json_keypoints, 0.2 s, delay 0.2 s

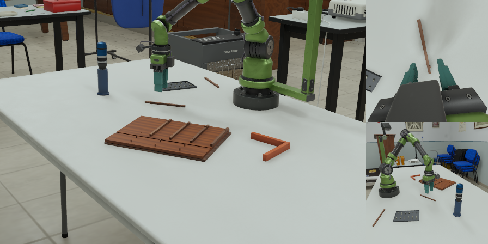R 305 -177 69, 0 0 -100, 80 61 0, 46. Camera 1341 1396 598, -55 -76 -33, -81 58 2
{"arm": {"points": [304.8, -176.8, 189.3, 279.0, -196.9, 69.3, 331.2, -157.2, 69.3]}}

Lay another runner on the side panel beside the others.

{"arm": {"points": [294.4, -164.4, 142.4, 280.5, -175.4, 22.4, 308.8, -153.8, 22.4]}}
